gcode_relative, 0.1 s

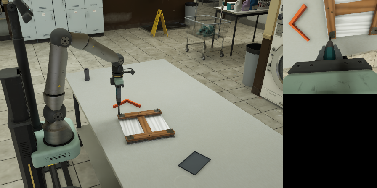R 421 111 168, 0 0 -100, -15 -99 0, 27. Base. Camera -22 -1293 919, 35 82 -45, 92 -39 0

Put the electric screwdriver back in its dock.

G91 G1 X0.0 Y0.0 Z0.0 A0.0 B0.0 C0.0 S17.0
